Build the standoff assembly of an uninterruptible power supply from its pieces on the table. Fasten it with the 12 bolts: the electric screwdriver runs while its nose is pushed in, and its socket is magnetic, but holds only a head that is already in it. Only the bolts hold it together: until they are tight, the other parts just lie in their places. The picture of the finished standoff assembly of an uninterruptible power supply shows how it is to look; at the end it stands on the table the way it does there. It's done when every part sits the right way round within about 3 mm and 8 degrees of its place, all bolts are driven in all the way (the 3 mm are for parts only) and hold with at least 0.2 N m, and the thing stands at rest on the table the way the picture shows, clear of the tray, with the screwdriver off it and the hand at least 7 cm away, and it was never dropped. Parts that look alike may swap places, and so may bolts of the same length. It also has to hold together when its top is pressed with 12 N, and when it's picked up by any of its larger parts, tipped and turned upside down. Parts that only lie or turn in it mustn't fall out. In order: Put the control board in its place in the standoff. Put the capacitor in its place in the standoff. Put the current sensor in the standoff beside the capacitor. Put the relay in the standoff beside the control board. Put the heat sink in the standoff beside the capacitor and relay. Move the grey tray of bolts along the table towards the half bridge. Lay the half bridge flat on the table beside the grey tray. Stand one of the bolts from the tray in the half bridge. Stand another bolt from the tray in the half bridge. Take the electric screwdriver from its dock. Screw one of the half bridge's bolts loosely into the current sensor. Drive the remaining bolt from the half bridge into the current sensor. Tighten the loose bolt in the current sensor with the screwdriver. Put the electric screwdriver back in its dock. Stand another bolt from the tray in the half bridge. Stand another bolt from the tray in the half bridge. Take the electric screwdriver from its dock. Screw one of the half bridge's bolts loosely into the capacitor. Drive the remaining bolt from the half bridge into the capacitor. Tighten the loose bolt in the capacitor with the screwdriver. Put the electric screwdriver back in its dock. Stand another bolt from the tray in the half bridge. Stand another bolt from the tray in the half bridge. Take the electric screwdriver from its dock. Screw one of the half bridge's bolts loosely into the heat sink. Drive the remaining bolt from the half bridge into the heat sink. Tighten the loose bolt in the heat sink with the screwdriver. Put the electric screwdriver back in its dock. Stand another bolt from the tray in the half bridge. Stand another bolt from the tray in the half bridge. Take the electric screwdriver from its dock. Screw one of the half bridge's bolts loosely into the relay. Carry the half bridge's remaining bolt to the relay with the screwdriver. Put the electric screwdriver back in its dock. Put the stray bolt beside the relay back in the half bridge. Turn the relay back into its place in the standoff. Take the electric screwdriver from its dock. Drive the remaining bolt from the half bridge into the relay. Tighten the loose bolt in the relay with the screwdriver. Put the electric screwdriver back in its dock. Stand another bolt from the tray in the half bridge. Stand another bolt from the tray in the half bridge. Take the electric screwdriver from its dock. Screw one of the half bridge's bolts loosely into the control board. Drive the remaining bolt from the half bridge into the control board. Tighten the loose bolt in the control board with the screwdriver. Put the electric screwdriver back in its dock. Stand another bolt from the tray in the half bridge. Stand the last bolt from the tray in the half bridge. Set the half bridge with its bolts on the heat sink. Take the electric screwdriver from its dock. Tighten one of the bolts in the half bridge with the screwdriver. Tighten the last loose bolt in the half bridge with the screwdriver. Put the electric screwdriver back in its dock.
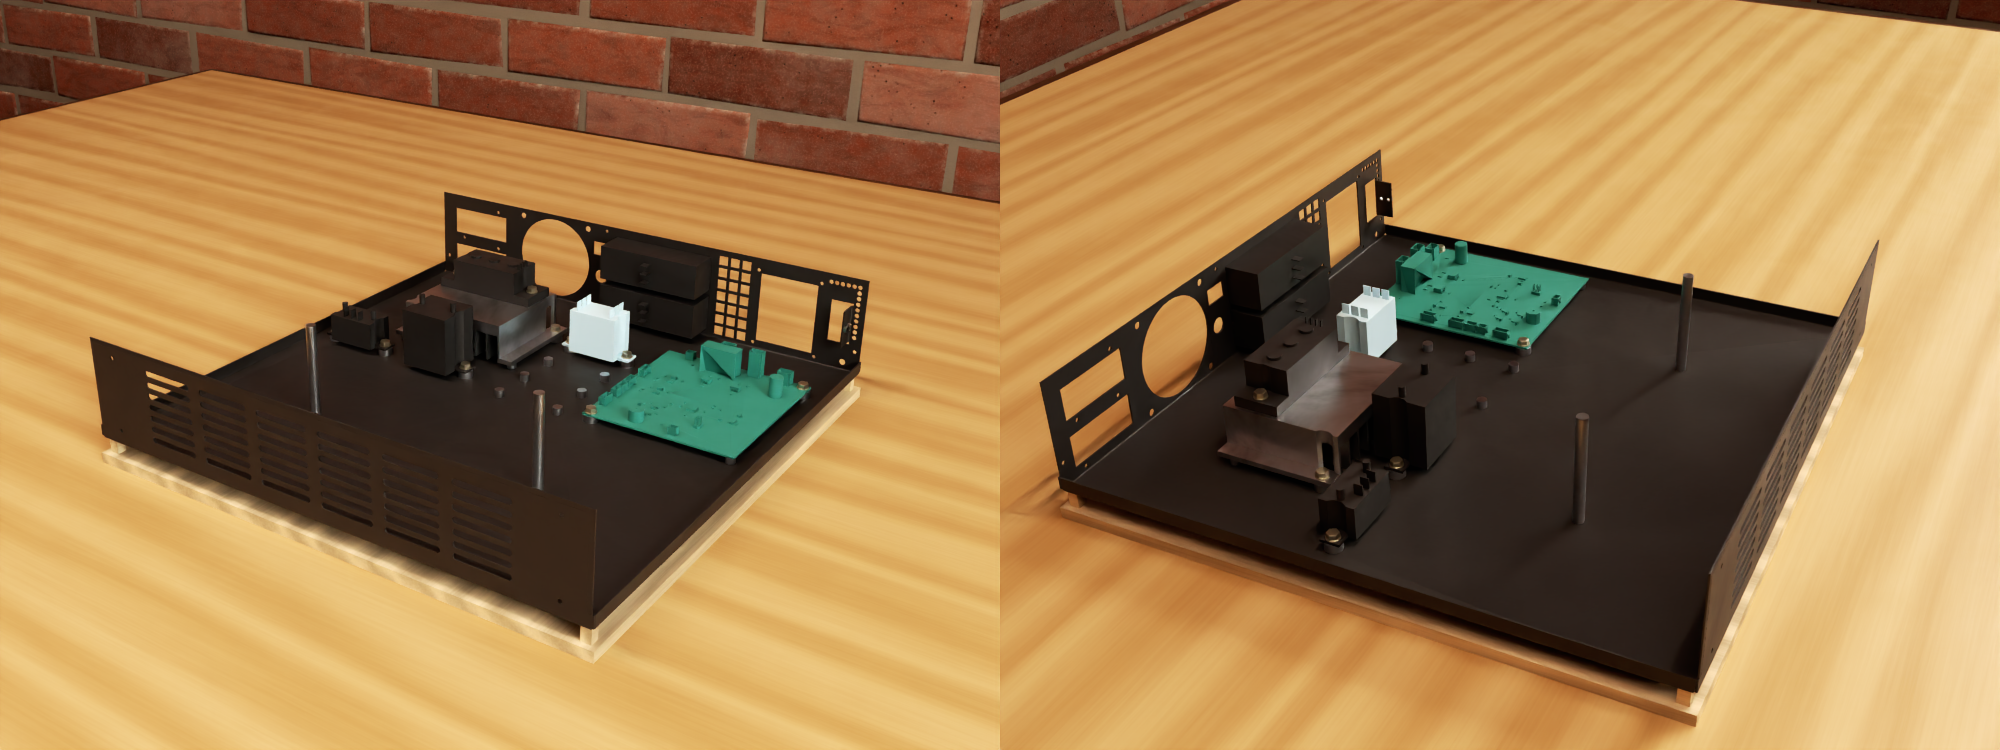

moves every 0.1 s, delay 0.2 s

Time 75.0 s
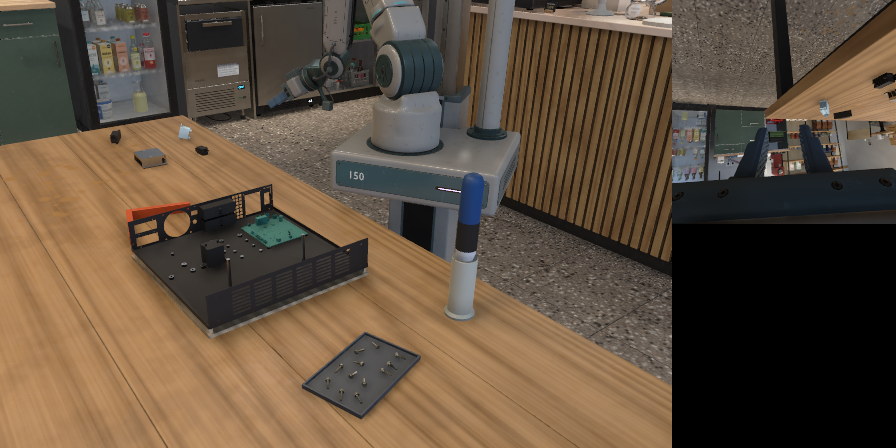C525 R459608673426556538454500411033e512493622

R491500491500497500500
R495500495
R497500497
hold
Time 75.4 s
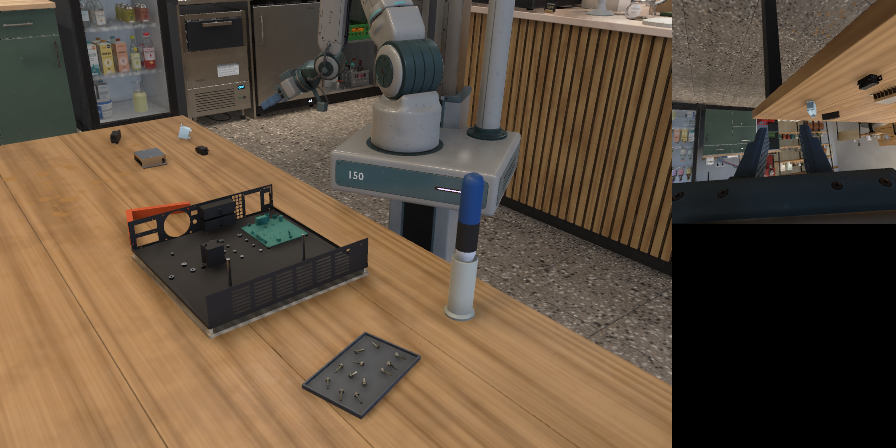C525 R454608668424556534459500409033e510493621

hold
hold
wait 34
R498500499500499500505
R494502496500495500500
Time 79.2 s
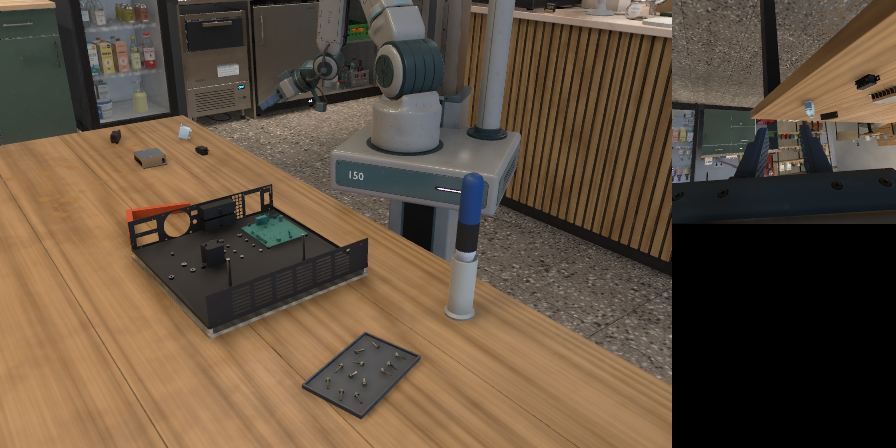C525 R454608668424556533460500408033e509493621

R486504492500490501500
R476508488500482501500
R468510483501475502505
R465513479501470502500
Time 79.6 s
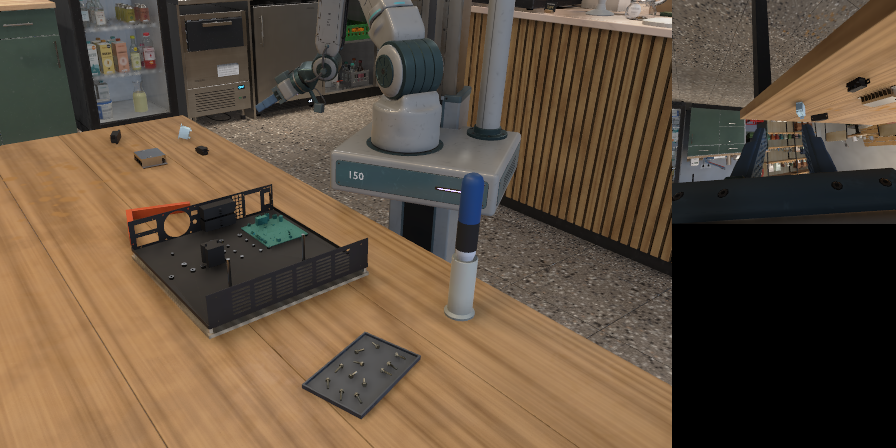C525 R450609665421555526469499405038e509494622

R465514476500469502504
R463514476499469502500
R462514476499469502505
R462513477500469502500
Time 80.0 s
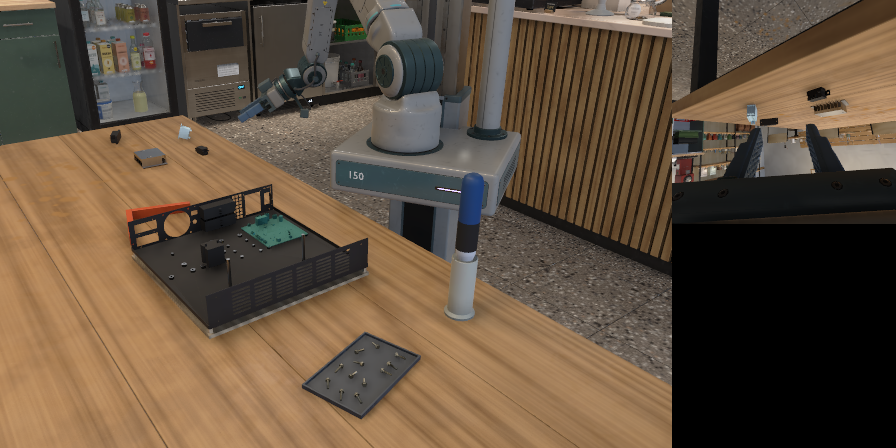C525 R436615657416553492509500400047e504503629

R465512479500469502504
R467513480499471502500
R473515483499475501500
R482515487499485501500
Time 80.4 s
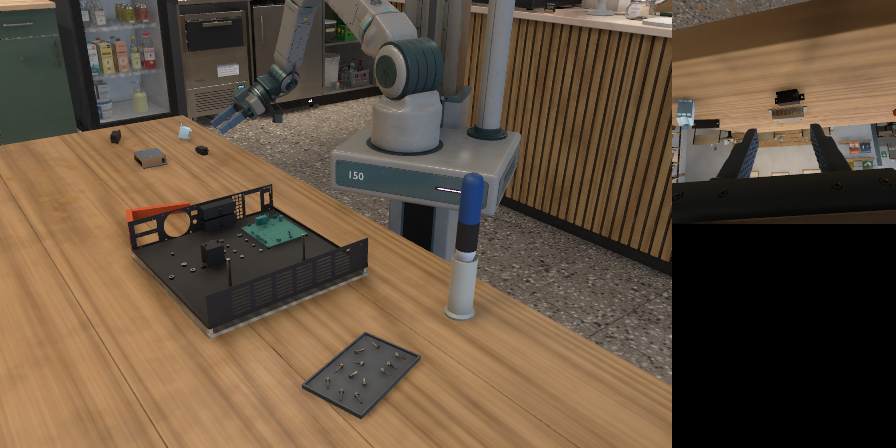C525 R421620648426551456551500414056e494516633

R490512493500494500500
R497506497
R499502499
hold
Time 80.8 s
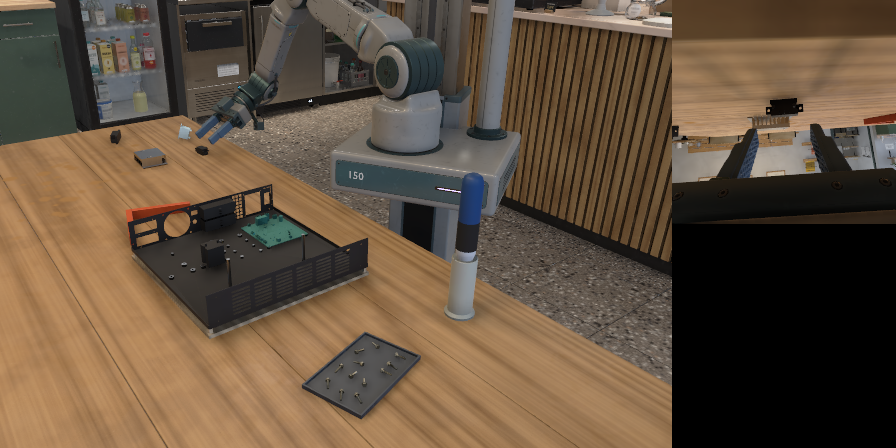C525 R414625644435550442566500425056e486528634

R500500500
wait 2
R500500500500500500503
R500501500
R499502499500500501492
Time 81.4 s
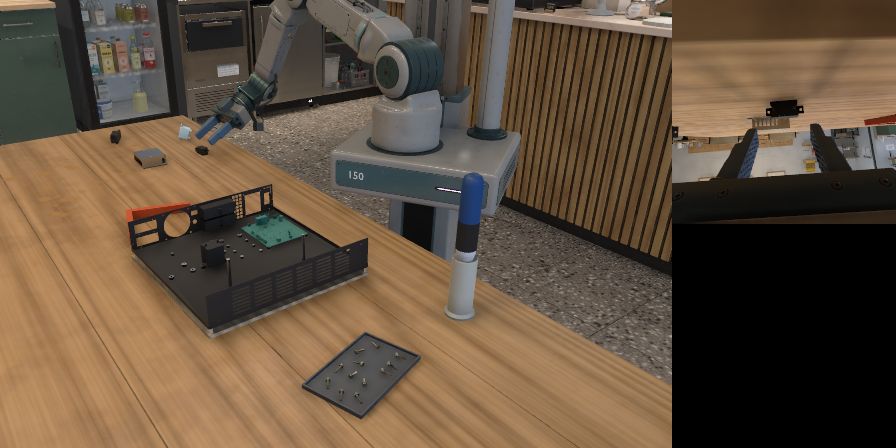C525 R414626644435550443566500425056e485528633

R498505497
R497508495499500500496
R497510495499500500500
R497511496
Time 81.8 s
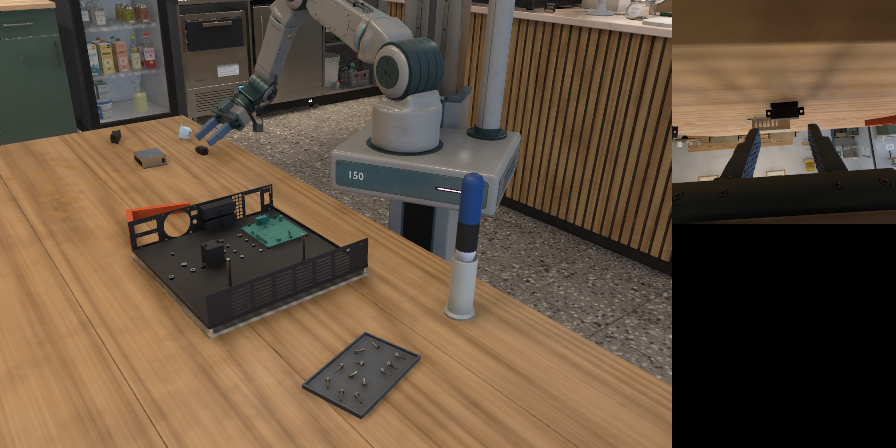C525 R414626643435549443566500425051e485529634

R498510497
R499507499
R500503500
hold
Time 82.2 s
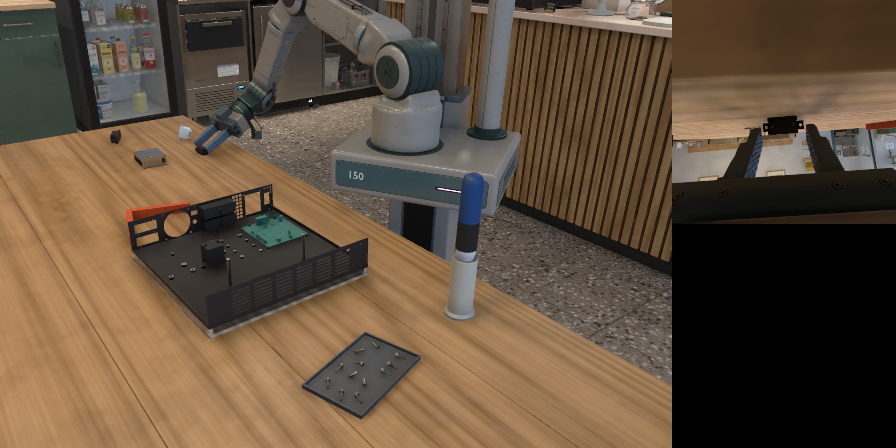C525 R413630642435549442566499425047e484533634

hold
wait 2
R500500500500500500460
R500500500500500500460
R500500500500500500462
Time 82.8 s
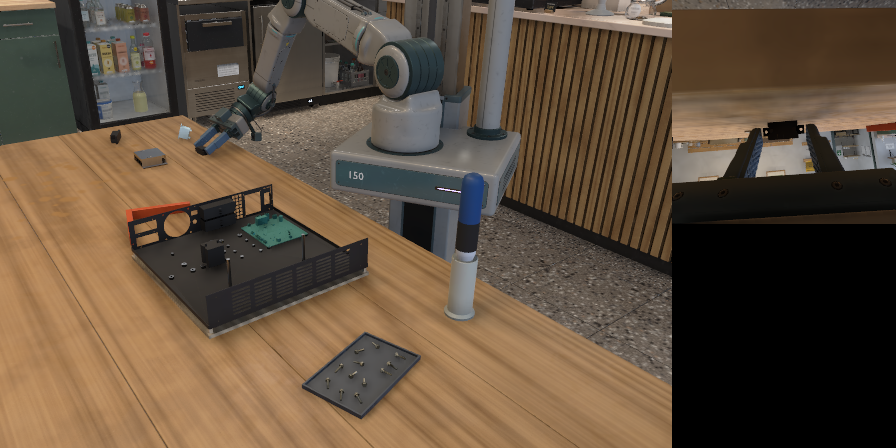C525 R412632642435549442566500425047e484533634

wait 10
R500499500
R500494500
R500488498
R501479492501498499500
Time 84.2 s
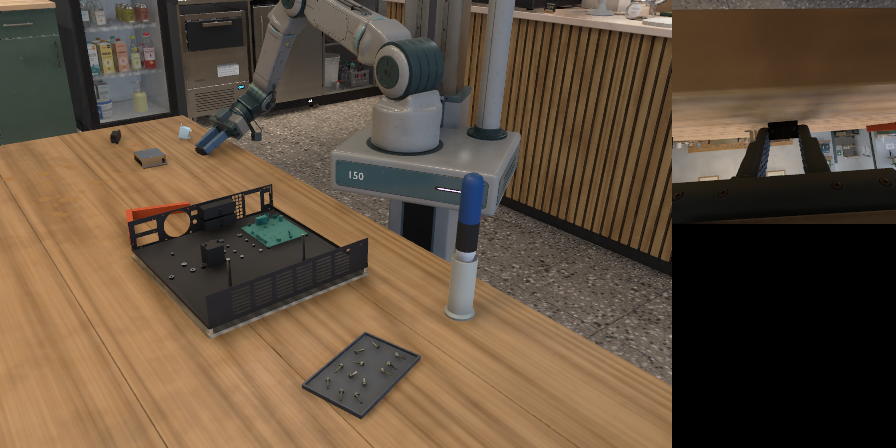C525 R412632642435549442566500425031e484533634

R502473483503495497500
R505469470506492494500
R507468459508490492500
R508468454508489492500
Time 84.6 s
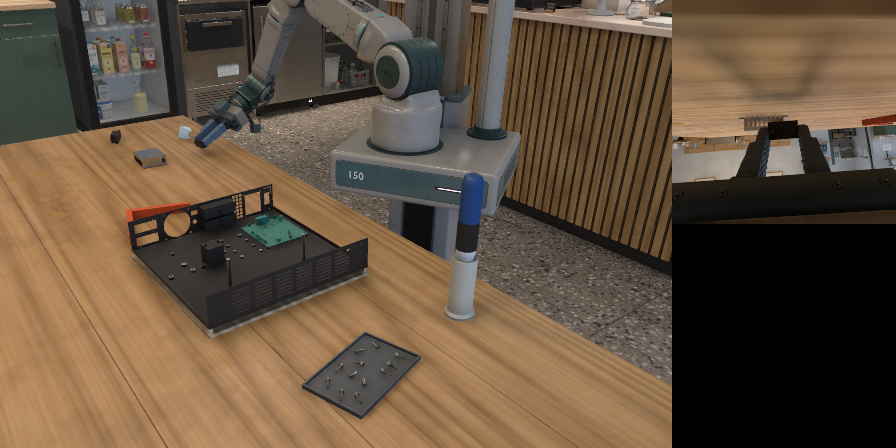C525 R413624639437551441568500427031e484525631

R508469455508489492500
R508470457509489493500e504459461
R508470456510489493500
R510473454510488493500
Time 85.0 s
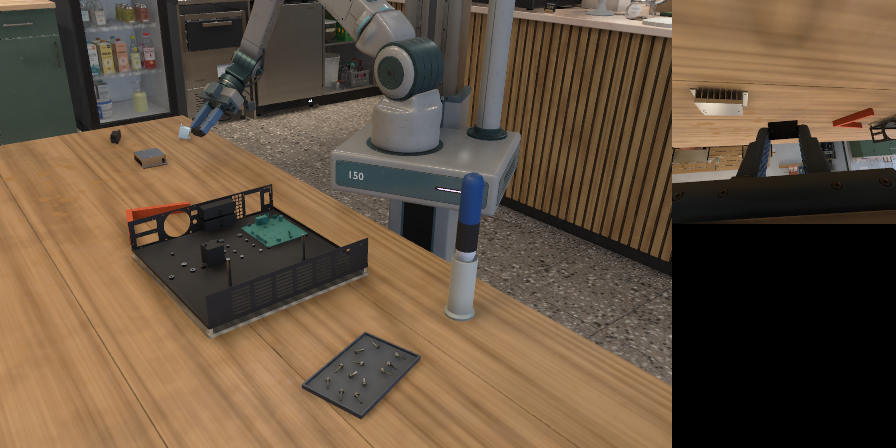C525 R416611621451564440578500437030e483507616

R510479451510488493500
R510486450511487493500
R510491449512487494500
R509496447513487494500
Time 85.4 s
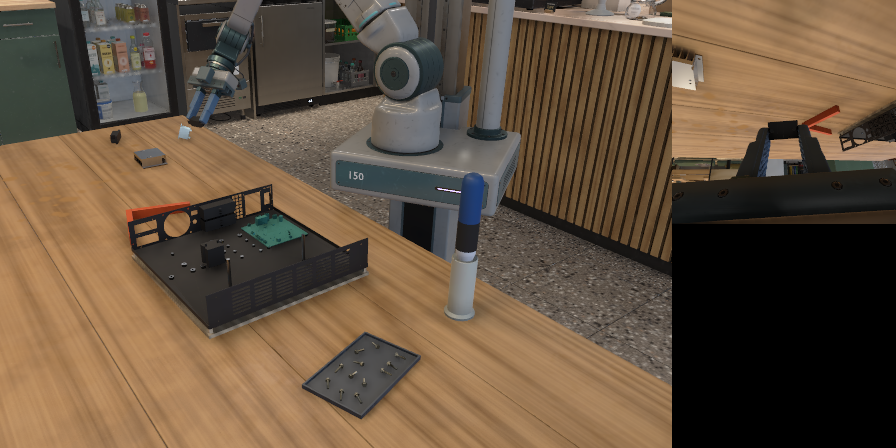C525 R420601603467576444587500450030e485492599

R509500446513487495500
R509502447514486495500
R510502448514486496500
R510502448514487497500
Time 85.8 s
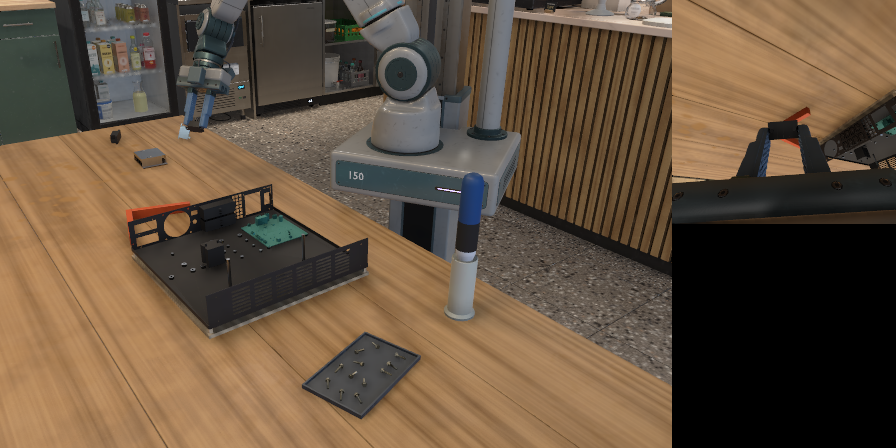C525 R423599581483587454594500467030e487484582

R509502447514487497500
R509501448514487498500
R508501449514486499500
R509502449514486500500
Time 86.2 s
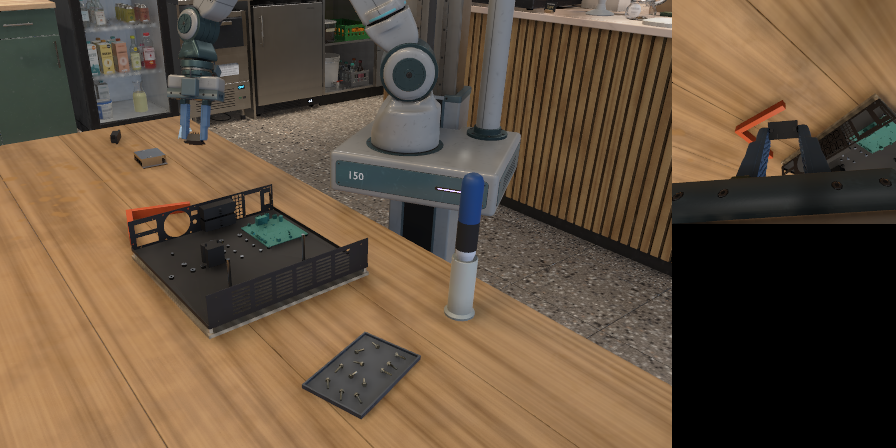C525 R427599563494594468599501483030e489480566

R508503448515487500500e505501462
R508502447515487501500
R507500447514487501500
R505501448514487502500
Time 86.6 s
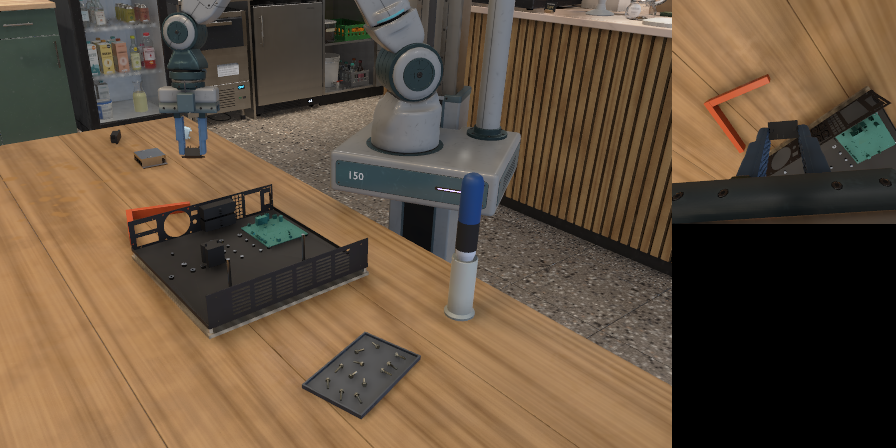C525 R431600539500599489600501505030e492479550

R504504450514487503500
R503508451514487504500
R505511452513487504500
R505516453512487505500
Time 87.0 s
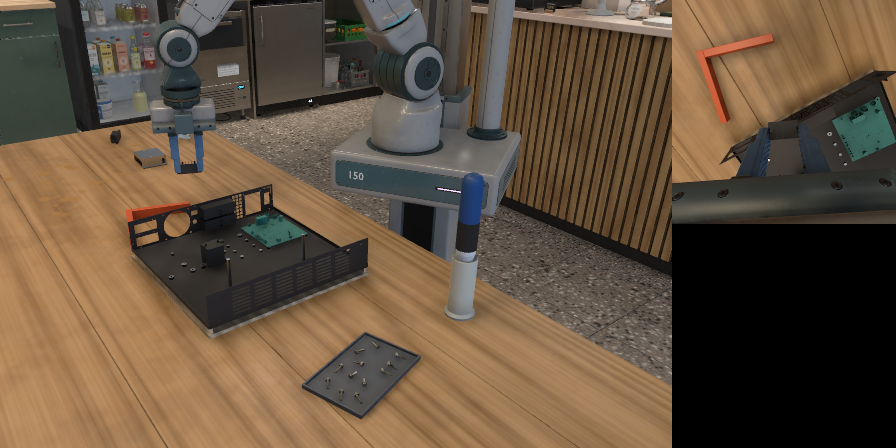C525 R433601518497600509597501523030e494482533

R505520453512488505500
R504523453512488505500
R503526453511488506500
R504526454510488507500e509533457
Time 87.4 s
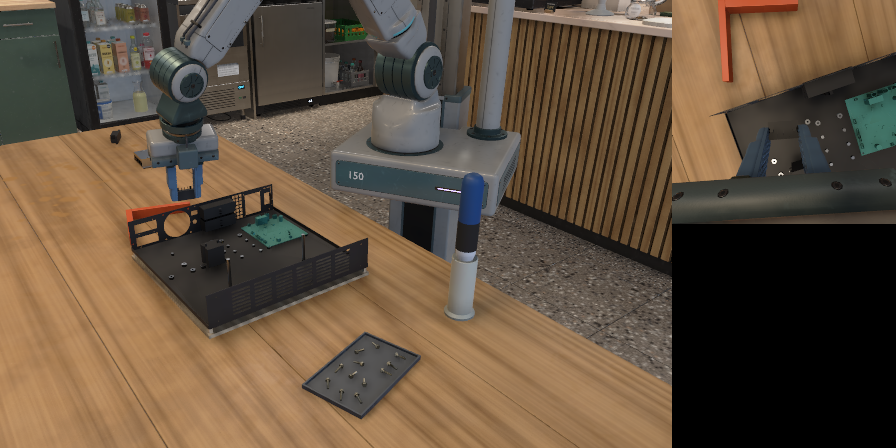C525 R435606501489597524592501539030e497490514

R504526455510489507500
R503525464508491505500
R502524475505494504500
R501518488502496502500
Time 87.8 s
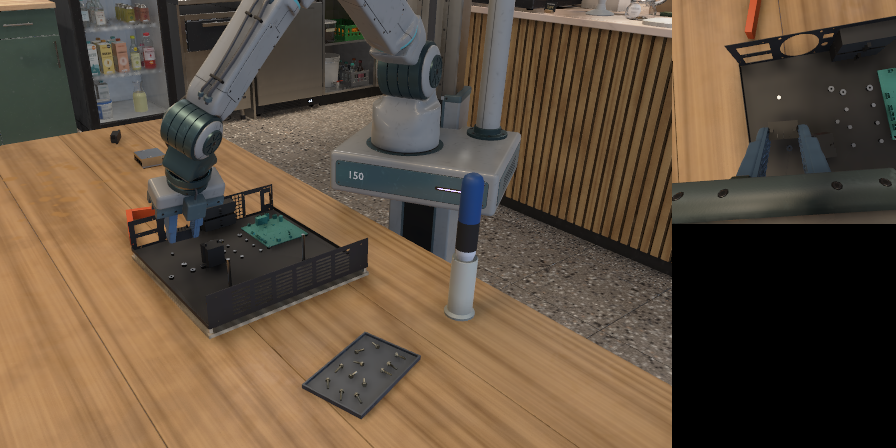C525 R436616482477590536585501553030e501504496

R501513495
R500507499500500500500
hold
hold
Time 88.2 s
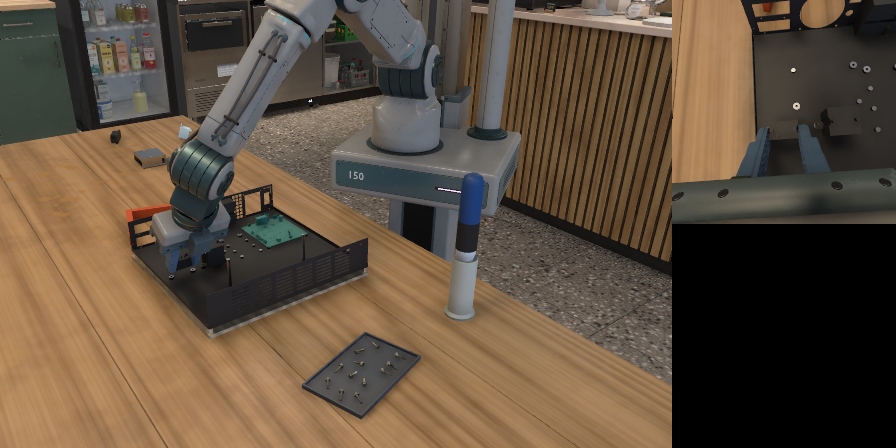C525 R437625472469586540580501560031e502513489

hold
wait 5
R500501501
R500502501
R500503502499500500500
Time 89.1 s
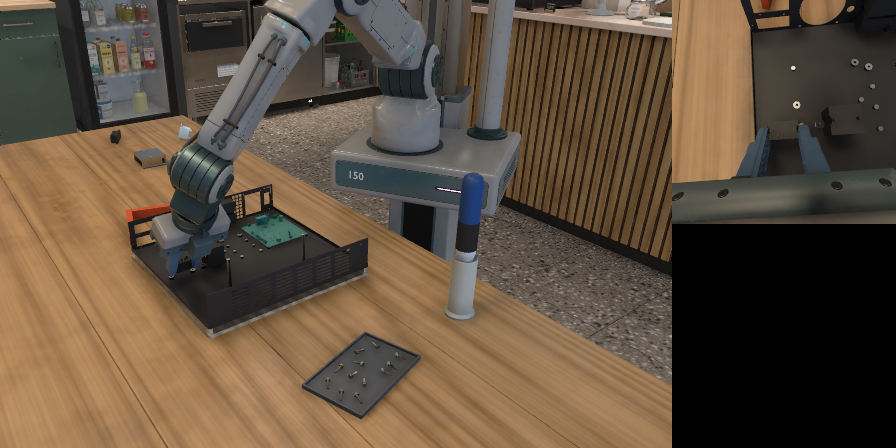C525 R437626472470587540580501560031e502513488

R500505502499500499500
R500505502499500499500
R499505501
hold
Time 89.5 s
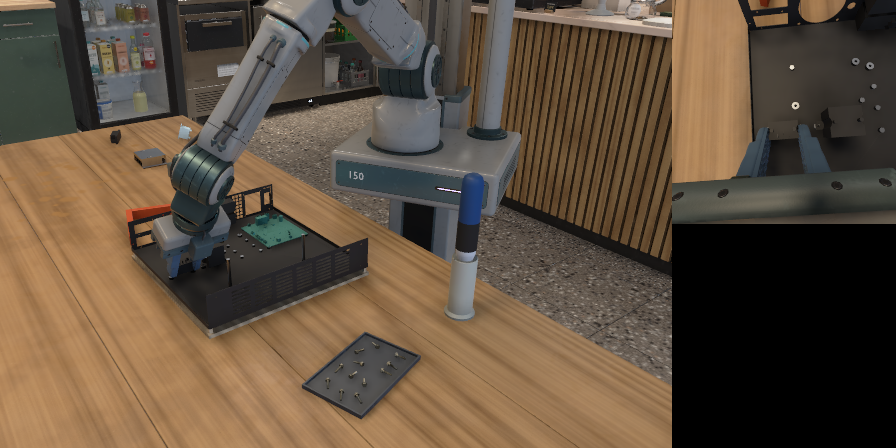C525 R437628473470587539580501560031e502513488

R500502500
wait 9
R500501500
hold
hold
hold
R500500500500500500515
R500500500500500500506
hold
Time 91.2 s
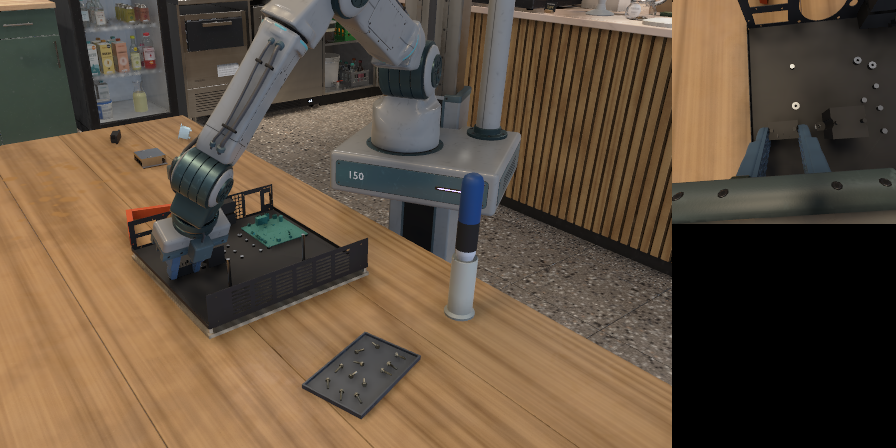C525 R437629473470587539580501560031e501514488

hold
hold
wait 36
R500496500
R500490500
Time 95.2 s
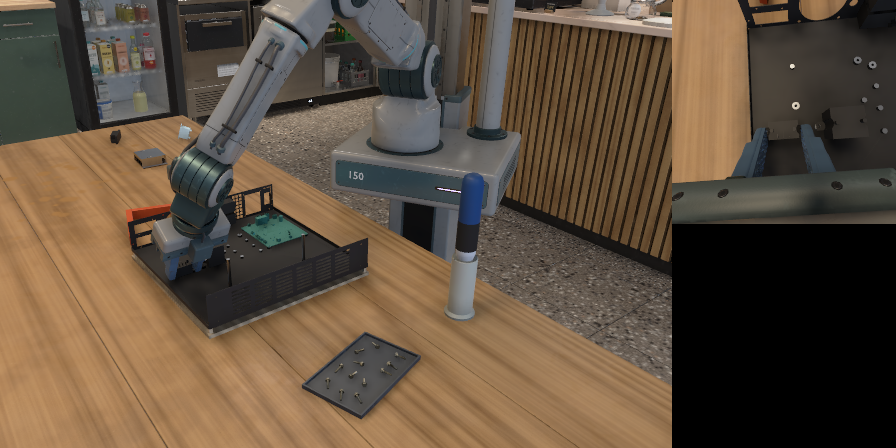C525 R437629473470587539580501560037e501514488

R499480504499499499500
R498472509498499499500
R495466521497498498500
R494464532495496496500
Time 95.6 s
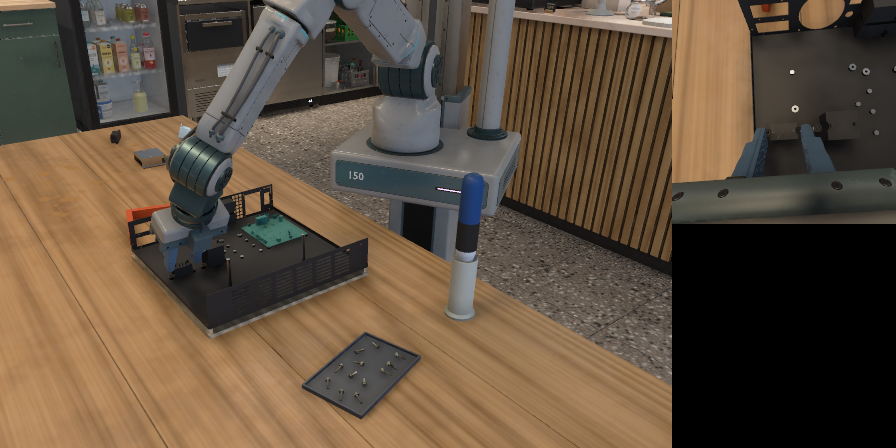C525 R437625474470587538580501560037e502511490

R493462539494495495500
R494461540494495494504
R495462540494494494500
R495463542494494494500
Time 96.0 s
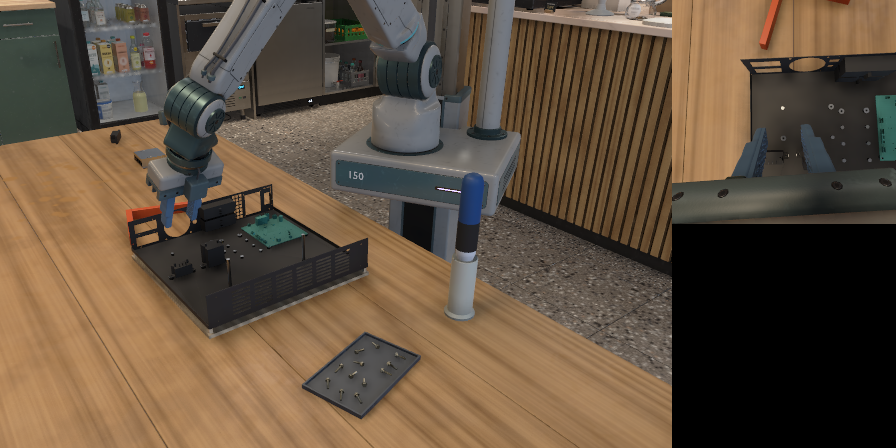C525 R435610485473591531577501564037e502496503

R495462543494495494500
R495462541495495494500
R494466542495495495500
R494472545496494495503
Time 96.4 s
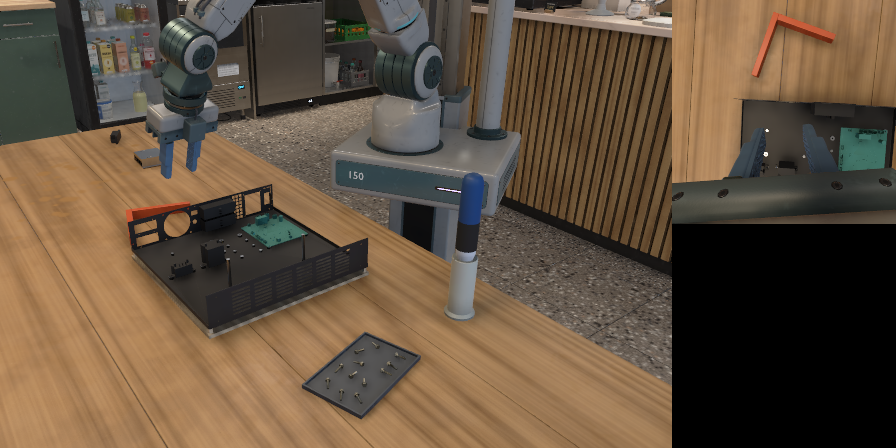C525 R432593504479596520571501571041e502482523

R493479549497494496500
R492485551499493498496
R491492553500493499500
R490497556500493500500
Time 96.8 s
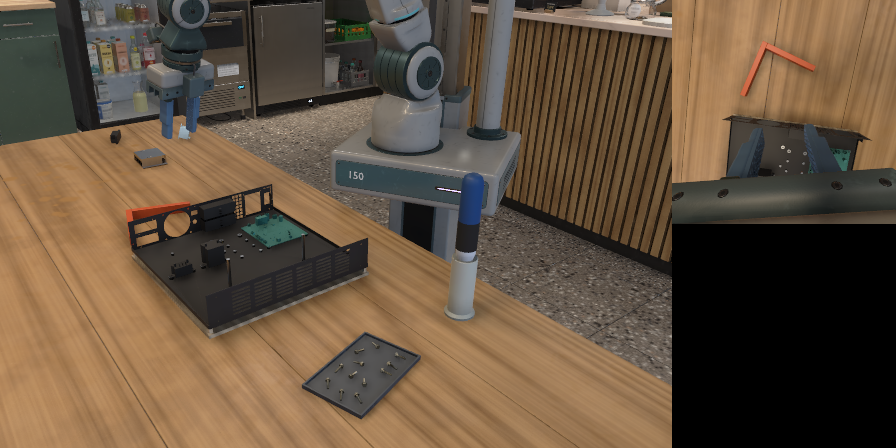C525 R430582523483598513565501576044e506475539

R489500558501493501500
R490500559501493501500
R490500558501493501500e496499522
R489500557500493501500
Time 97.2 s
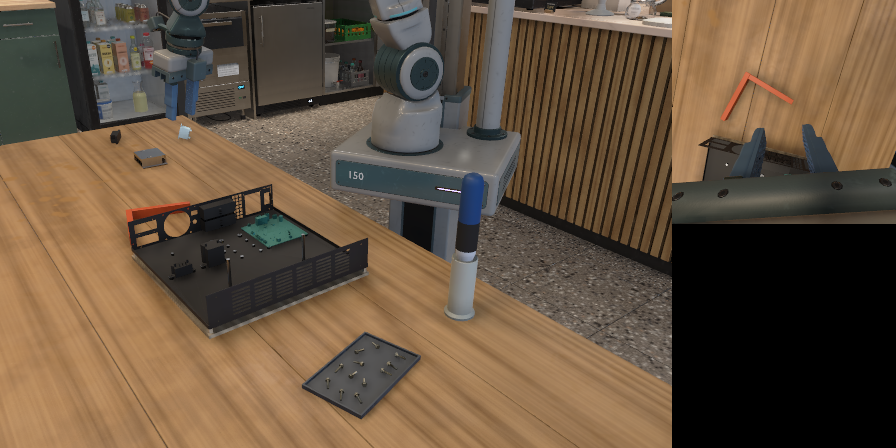C525 R425581546481597512556501583040e507473549

R488500557501493501500
R489500556501492501500
R489499556501492501500
R489499558500493501504
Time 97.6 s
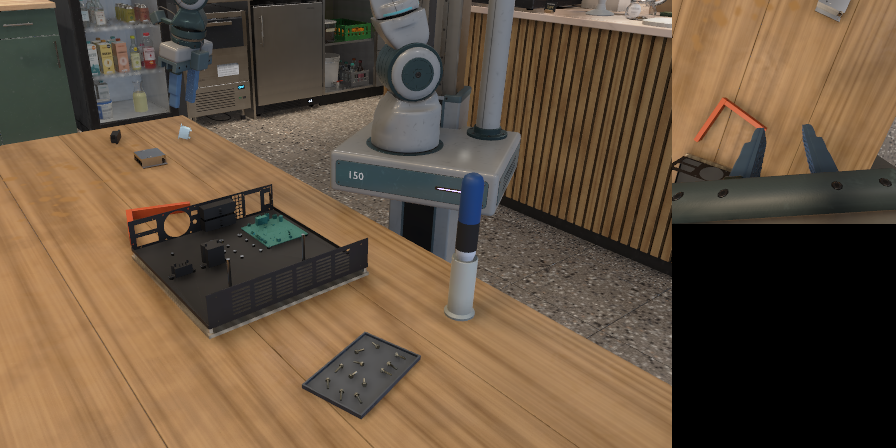C525 R421581570479597511548501588040e504473557

R490499558500493501500
R491499557501493501497
R491499555501492501500
R491500554501492501500
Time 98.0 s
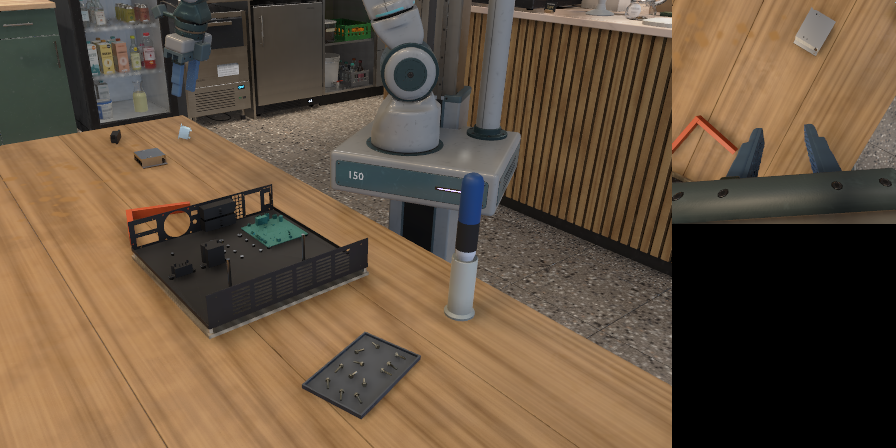C525 R416580593477597508538501593042e500474566

R491501556501493501500
R490501556501493501500
R490505555501493503500
R490511553501493505500
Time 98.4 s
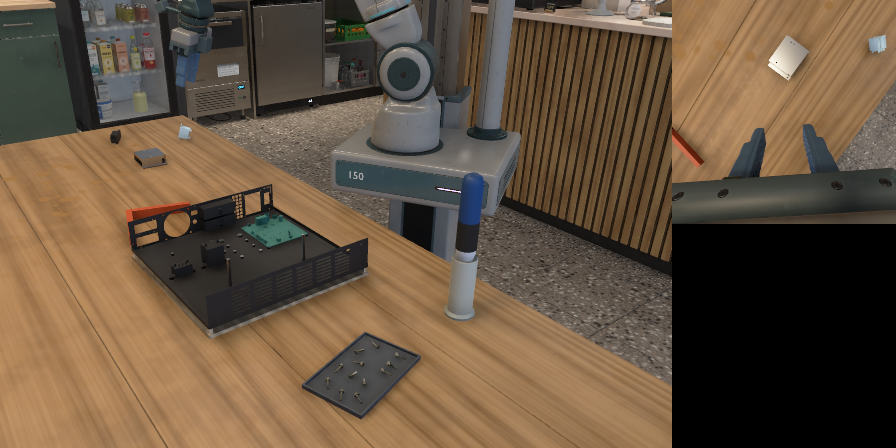C525 R413580616475597507528500596041e495478576

R491518550501494508500
R490524548502494511505e499517543
R490530546503494514500
R490535544503494515497
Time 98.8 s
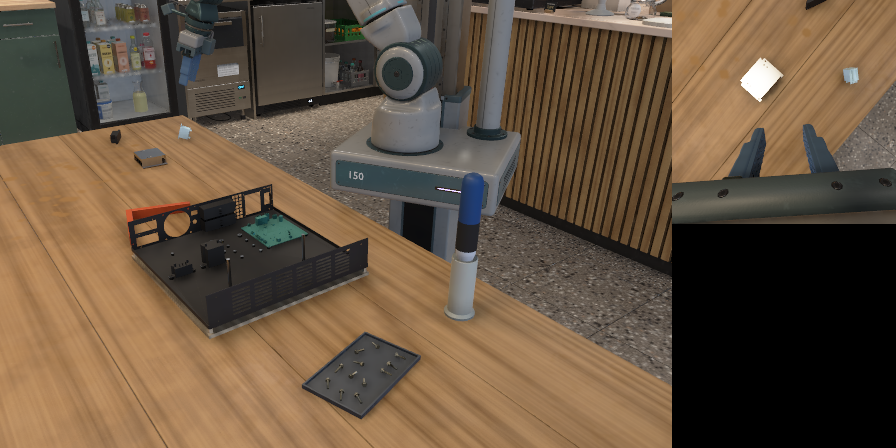C525 R409586637467594506519501598042e490484590

R490538543502495516500
R490538542501495516500
R489536543501495516500
R488535541501494516500
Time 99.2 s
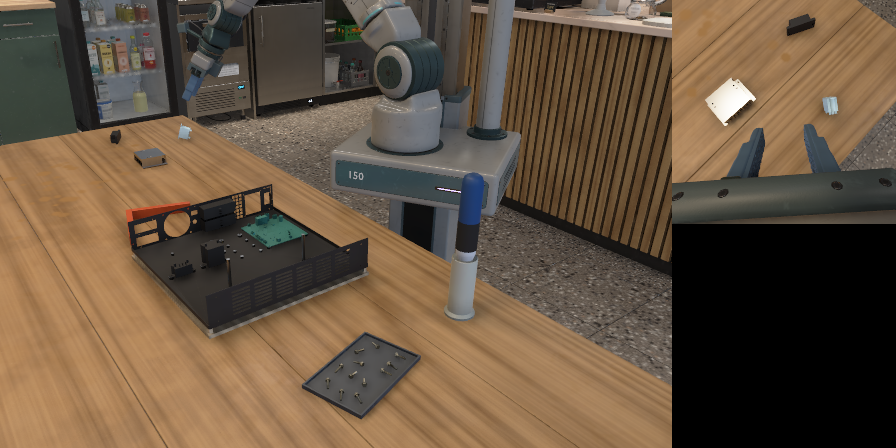C525 R404600655448585505510500599043e492494611

R488534539501494516500
R489532537501495515500
R491526525500497510500
R493519511500499505500
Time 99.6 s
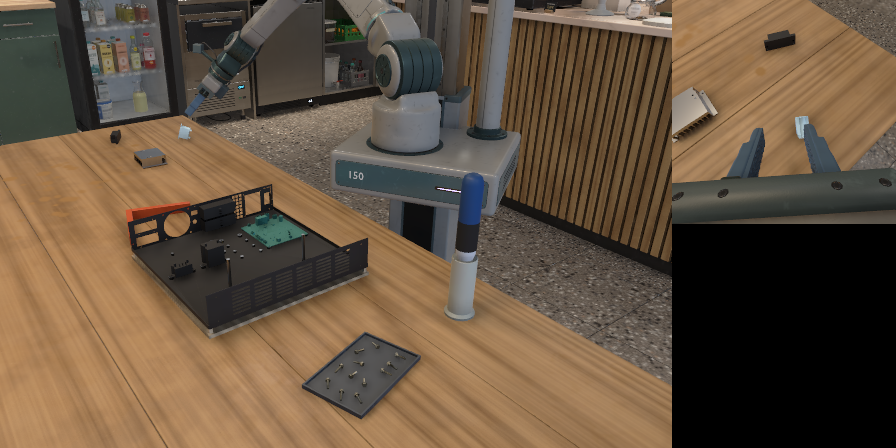C525 R400615672431573501502500600043e502516637

R495510500
hold
hold
hold
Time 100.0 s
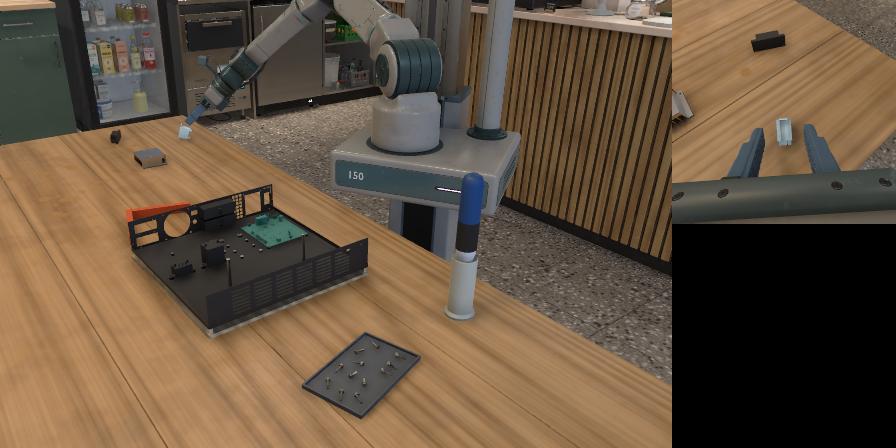C525 R398622677427568500500500600043e505531646

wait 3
R499501500
R499502499
R498505499500500500496
R497508500
